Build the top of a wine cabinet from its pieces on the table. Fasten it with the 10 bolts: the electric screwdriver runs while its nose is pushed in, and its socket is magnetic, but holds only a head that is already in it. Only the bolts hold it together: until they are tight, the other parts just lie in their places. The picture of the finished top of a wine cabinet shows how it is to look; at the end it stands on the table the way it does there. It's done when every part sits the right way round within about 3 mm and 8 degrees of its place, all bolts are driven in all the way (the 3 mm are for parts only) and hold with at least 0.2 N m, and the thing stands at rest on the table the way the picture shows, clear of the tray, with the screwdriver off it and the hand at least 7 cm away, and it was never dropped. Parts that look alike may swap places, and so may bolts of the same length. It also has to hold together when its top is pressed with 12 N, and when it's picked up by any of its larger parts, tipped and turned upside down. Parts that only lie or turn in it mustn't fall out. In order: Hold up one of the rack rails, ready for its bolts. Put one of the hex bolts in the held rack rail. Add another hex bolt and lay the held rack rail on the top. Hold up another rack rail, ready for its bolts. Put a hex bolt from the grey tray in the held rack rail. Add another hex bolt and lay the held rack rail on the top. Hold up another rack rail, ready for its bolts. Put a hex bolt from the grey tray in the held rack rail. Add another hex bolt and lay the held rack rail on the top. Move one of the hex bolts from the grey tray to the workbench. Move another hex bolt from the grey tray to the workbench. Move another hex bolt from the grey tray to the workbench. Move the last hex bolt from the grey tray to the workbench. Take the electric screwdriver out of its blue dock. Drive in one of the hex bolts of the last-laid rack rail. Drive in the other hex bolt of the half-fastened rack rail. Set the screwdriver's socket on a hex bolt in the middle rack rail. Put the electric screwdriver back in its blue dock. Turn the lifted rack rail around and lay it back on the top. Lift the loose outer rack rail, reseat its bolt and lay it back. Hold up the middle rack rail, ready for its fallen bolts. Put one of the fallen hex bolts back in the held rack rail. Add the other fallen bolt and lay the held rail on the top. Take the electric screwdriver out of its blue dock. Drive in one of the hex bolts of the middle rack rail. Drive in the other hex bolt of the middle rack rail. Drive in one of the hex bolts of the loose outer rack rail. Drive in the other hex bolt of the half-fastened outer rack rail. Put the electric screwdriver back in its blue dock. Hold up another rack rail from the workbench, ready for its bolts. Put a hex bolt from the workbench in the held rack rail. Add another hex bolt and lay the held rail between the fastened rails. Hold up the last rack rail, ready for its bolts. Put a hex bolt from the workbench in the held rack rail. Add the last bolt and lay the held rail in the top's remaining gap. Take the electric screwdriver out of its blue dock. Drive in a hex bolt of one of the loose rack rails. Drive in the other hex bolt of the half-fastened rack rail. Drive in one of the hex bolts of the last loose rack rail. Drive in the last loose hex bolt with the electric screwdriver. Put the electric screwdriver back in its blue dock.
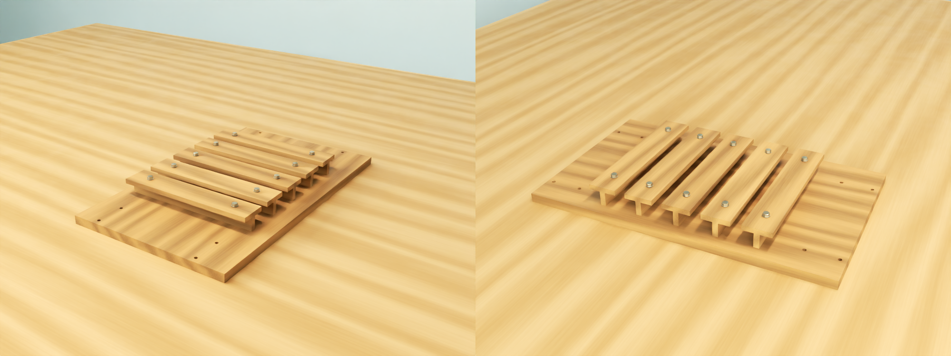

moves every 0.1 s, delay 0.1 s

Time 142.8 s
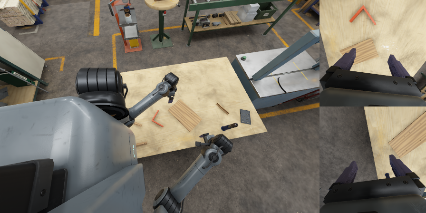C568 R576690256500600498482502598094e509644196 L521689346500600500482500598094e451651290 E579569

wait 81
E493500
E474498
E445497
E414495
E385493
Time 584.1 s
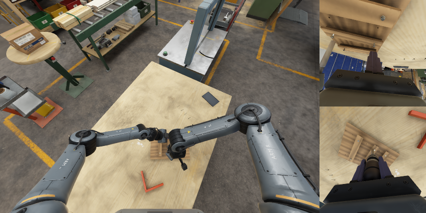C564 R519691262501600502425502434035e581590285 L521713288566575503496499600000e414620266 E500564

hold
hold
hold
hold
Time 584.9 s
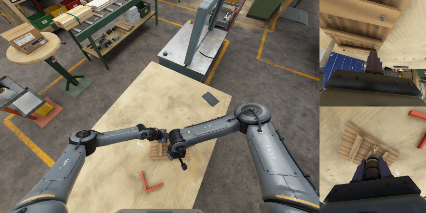C564 R519691262501600502425502434035e581590285 L521713288566575503496499600000e414620266 E500564

hold
hold
hold
hold
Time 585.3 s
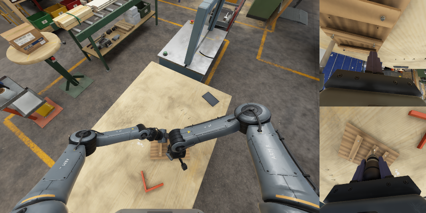C564 R519691262501600502425502434035e581590285 L521713288566575503496499600000e414620266 E500564

hold
hold
hold
hold
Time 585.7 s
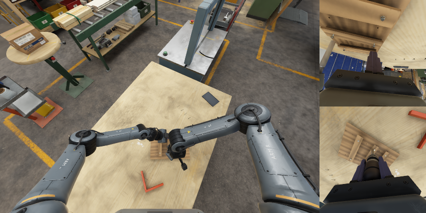C564 R519691262501600502425502434035e581590285 L521713288566575503496499600000e414620266 E500564

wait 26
R500497500 L500499500
R500495500 L500498500
R502491503 L500495501
R506487507 L500492500
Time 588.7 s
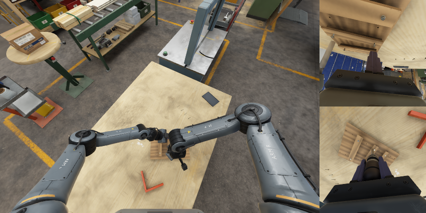C564 R519690262501600502425502434035e582589285 L521713288566575503496499600000e414619266 E500564

R513486515 L500490500
R519486523e523480497 L500490500500500500540
R525488530 L501491500499499500540
R529490535 L501494500499498500540
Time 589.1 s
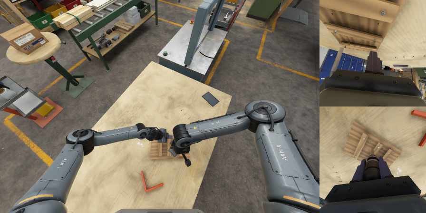C564 R525684270501600502425502434035e592581283 L521708288566575503496499600000e412618267 E500564

R530492537 L500498499498495502537
R530493538 L500501498496489505500
R528494535e520485491 L499504497493483507500
R525494530 L499506495491478509500e507508495
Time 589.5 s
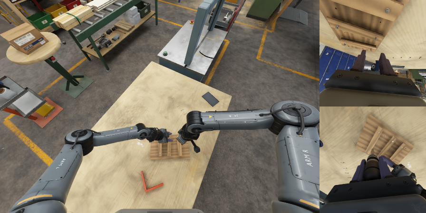C564 R538681286501600502425502434035e604575279 L521708288561579508483504599042e412620266 E500564

R518495522 L498506494490475510500
R511496514 L498506494490473511500
R504498506 L497507493490473512500
L497506492490473511500
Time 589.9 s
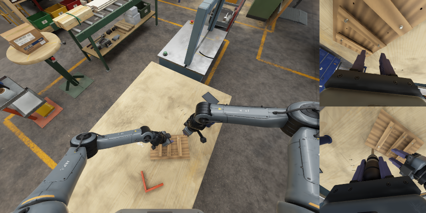C564 R545680294501600502425502434035e607572277 L520711286544589515446512583042e418625263 E500564

R501499501 L497505493489473511500e525512494
L497506493489473511500
L498505493490473511500
L498506490489473512500
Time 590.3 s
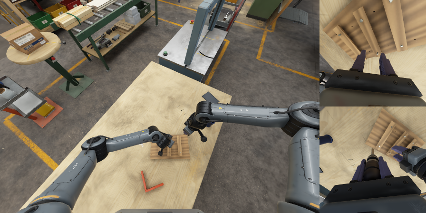C564 R545679295501600502425502434035e607572277 L518714283522597514415512552042e429631259 E500564

L498506490489474511500
L498505492491476510500
L498504493493481509500e529501496
L499502494494486506500
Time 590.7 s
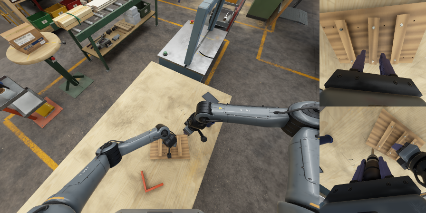C564 R545679295501600502425502434035e607572277 L517716279503600504401503515042e444634255 E500564

L500501498496492503500
hold
L500500500500500501500
hold
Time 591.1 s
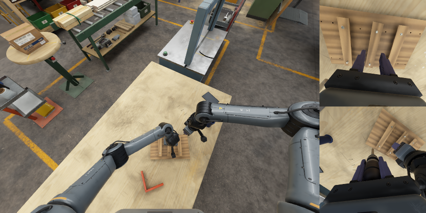C564 R545679295501600502425502434035e607572277 L517717278499600499400499505042e447633254 E500564

hold
L500500500
hold
R500499500
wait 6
L500501500
L500504500
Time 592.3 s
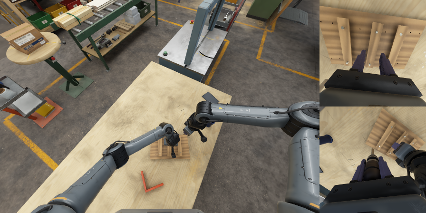C564 R545679295501600502425502434035e607572277 L517717278498600499400499505042e447633254 E500564

L500507500
L501508500
L501509500500501500500
L501508500
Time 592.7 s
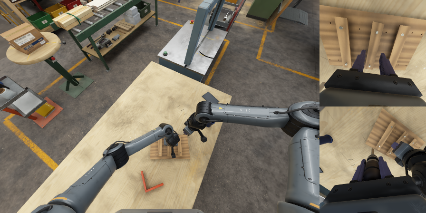C564 R545679295501600502425502434035e607572277 L517720278498600499400498505042e448634254 E500564

L500506500
L500505500
L500505500
L501504500
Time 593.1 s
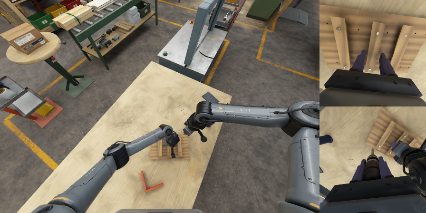C564 R545679295501600502425502434035e607572277 L517723278498600499400498506042e448634254 E500564

L500503500
L500502500
hold
hold
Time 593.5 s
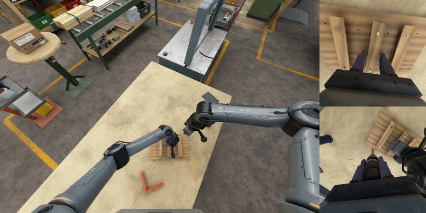C564 R545679295501600502425502434035e607572277 L517724278498600499400498506042e448634254 E500564

hold
L500500500
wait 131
L500499501500500500497
L500499501500500500508
hold
L500500500500500500497
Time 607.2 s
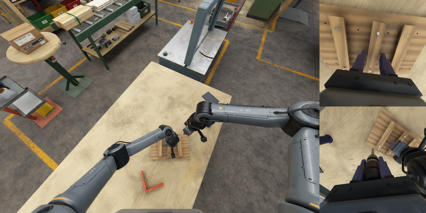C564 R545679295501600502425502434035e607572277 L517724278498600499400498506039e448634254 E500564

hold
hold
L500501500500500500496
L500501500500500500508
L500500500500500500497
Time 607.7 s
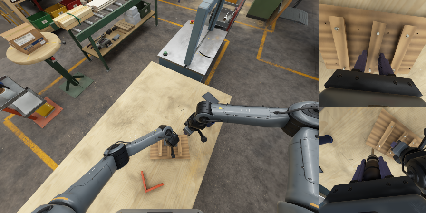C564 R545679295501600502425502434035e607572277 L517724278498600499400498506036e448634254 E500564

hold
hold
L500500500500500500496
L500500500500500500497
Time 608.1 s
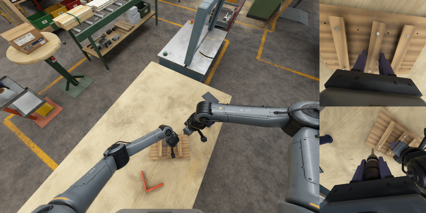C564 R545679295501600502425502434035e607572277 L517724278498600499400498506032e448634254 E500564

L500500500500500500497
hold
hold
L500500500500500500508
L500500500500500500508
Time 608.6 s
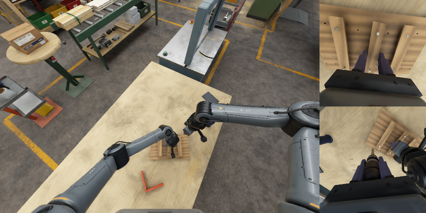C564 R545679295501600502425502434035e607572277 L517724278498600499400498506029e448634254 E500564

L500500500500500500497
L500500500500500500497
hold
hold
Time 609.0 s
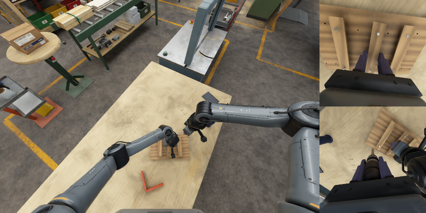C564 R545679295501600502425502434035e607572277 L517724278498600499400498506029e448634254 E500564

L501500501500500500497
hold
hold
hold
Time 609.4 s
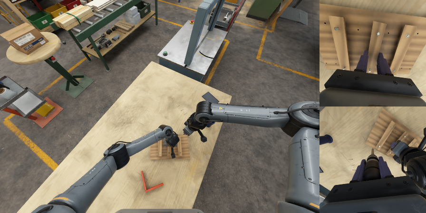C564 R545679295501600502425502434035e607572277 L517724278498600499400498506028e448634254 E500564

hold
hold
hold
hold
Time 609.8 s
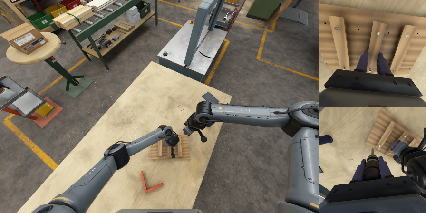C564 R545679295501600502425502434035e607572277 L517724278498600499400498506028e448634254 E500564

hold
hold
L500500500500500500490
L500500500500500500490
L500500500500500500490
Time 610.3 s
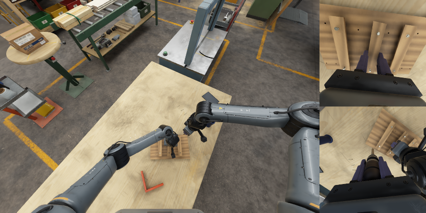C564 R545679295501600502425502434035e607572277 L517724278498600499400498506028e448634254 E500564

hold
hold
hold
hold
hold
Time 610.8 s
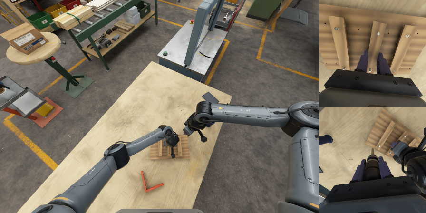C564 R545679295501600502425502434035e607572277 L517724278498600499400498506028e448634254 E500564

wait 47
L500499500
L500499500500499499500
L500499500500499498500
L500500500500499498500
L501499500500498499500
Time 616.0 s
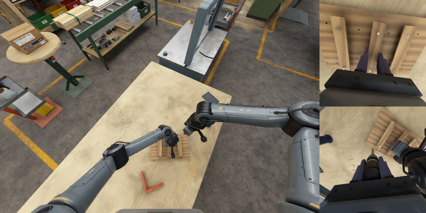C564 R545679295501600502425502434035e607572277 L517724278501600499400501505028e447634253 E500564

L502499500500497500500
L502498500500497500500
L501498500500497500500
L501499500500497500500
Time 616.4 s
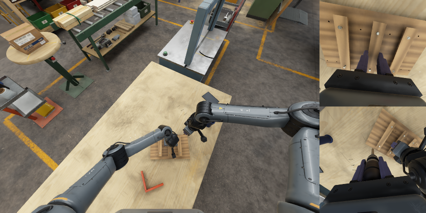C564 R545679295501600502425502434035e607572277 L518723278501600499400501500028e447634253 E500564

L501500500500497500500
L501500501500498500500
hold
hold
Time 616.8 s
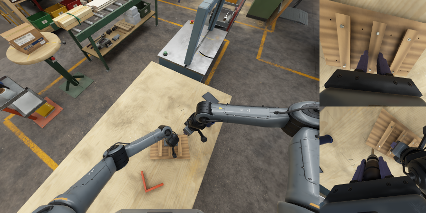C564 R545679295501600502425502434035e607572277 L518723278501600499400501497028e447635253 E500564

L500500500
hold
hold
hold
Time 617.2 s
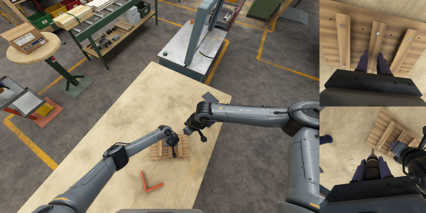C564 R545679295501600502425502434035e607572277 L518723278501600499400501497028e447635252 E500564

hold
hold
hold
L501500500500500500490
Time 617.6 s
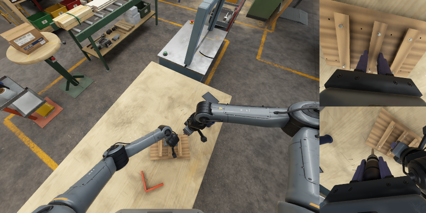C564 R545679295501600502425502434035e607572277 L518723278501600499400501497020e447635253 E500564

L501501500500500500490
L500500500500500500482
hold
hold
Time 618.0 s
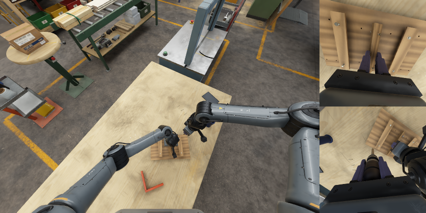C564 R545679295501600502425502434035e607572277 L518723278501600499400500497019e447635252 E500564

hold
hold
hold
hold
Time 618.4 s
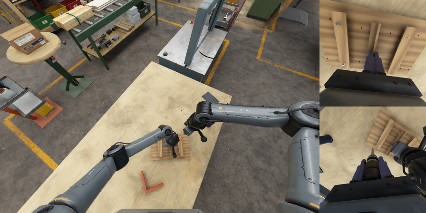C564 R545679295501600502425502434035e607572277 L518722278500600499400500497004e448635253 E500564

hold
hold
hold
hold
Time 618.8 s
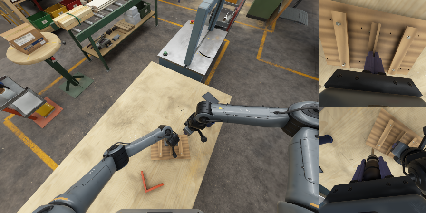C564 R545679295501600502425502434035e607572277 L518722278501600499400501497004e447635253 E500564

hold
hold
hold
hold
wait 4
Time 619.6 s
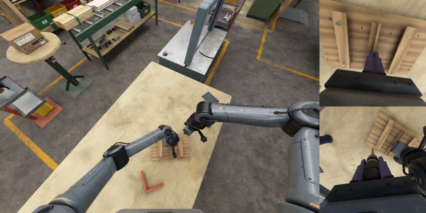C564 R545679295501600502425502434035e607572277 L518722278501600499400501497004e447635253 E500564

hold
hold
hold
hold
hold
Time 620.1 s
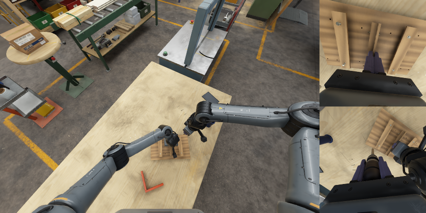C564 R545679295501600502425502434035e607572277 L518722278501600499400501497004e447635253 E500564

hold
hold
hold
hold
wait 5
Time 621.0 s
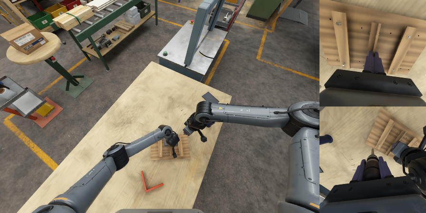C564 R545679295501600502425502434035e607572277 L518722278501600499400501497004e447635253 E500564

hold
hold
hold
hold
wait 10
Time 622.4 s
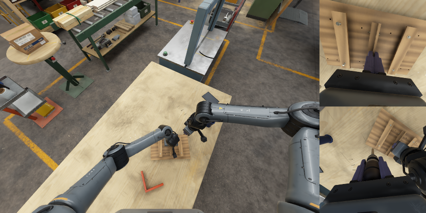C564 R545679295501600502425502434035e607572277 L518722278501600499400501497004e447635253 E500564

hold
hold
hold
hold
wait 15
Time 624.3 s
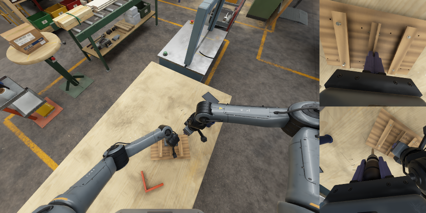C564 R545679295501600502425502434035e607572277 L518722278501600499400501497004e447635253 E500564

hold
hold
hold
hold
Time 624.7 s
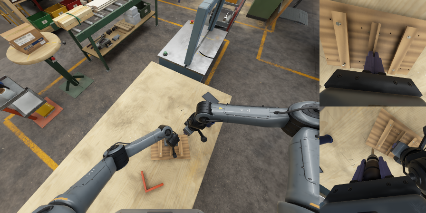C564 R545679295501600502425502434035e607572277 L518722278501600499400501497004e447635253 E500564

hold
hold
hold
hold
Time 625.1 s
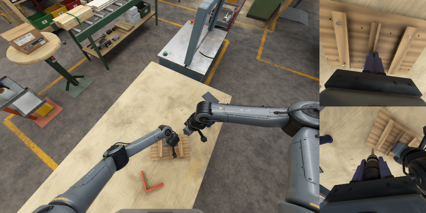C564 R545679295501600502425502434035e607572277 L518722278501600499400501497004e447635253 E500564

hold
hold
hold
hold
hold
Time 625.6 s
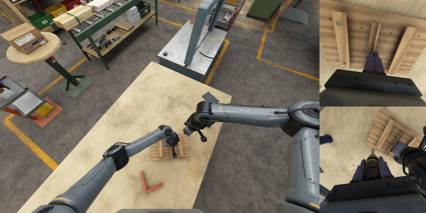C564 R545679295501600502425502434035e607572277 L518722278501600499400501497004e447635252 E500564

hold
hold
hold
hold
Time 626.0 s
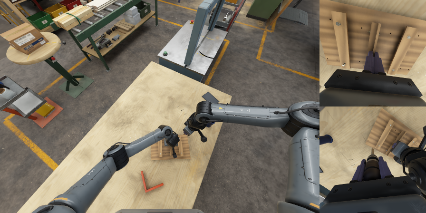C564 R545679295501600502425502434035e607572277 L518722278501600499400501497004e447635252 E500564

hold
hold
hold
hold
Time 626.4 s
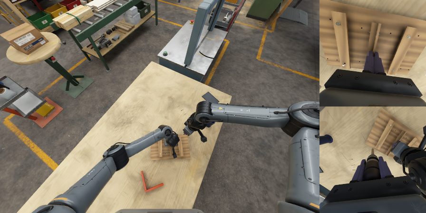C564 R545679295501600502425502434035e607572277 L518722278501600499400501497004e447635252 E500564

hold
hold
hold
hold
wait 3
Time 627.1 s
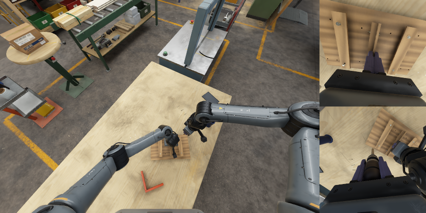C564 R545679295501600502425502434035e607572277 L518722278501600499400501497004e447635252 E500564

hold
hold
hold
hold
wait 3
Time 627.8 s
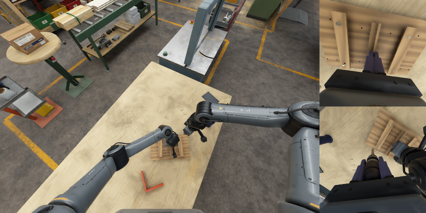C564 R545679295501600502425502434035e607572277 L518722278501600499400501497004e447635252 E500564

hold
hold
hold
hold
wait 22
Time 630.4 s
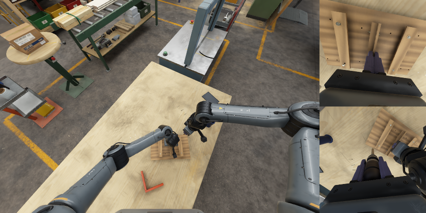C564 R545679295501600502425502434035e607572277 L518722278501600499400501497004e447635252 E500564

hold
hold
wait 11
R503498501500499500500
R507496503500496500500 L499501500
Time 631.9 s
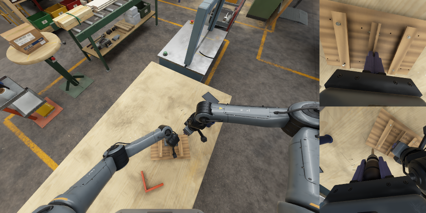C564 R546679295501600502425502433035e607572277 L518722278501600499400501497004e447635253 E500564

R516494507500492500500 L499499500
R526491511500488500500 L499496500
R536487515500485499500 L501491500
R542485517500482499500 L501488500
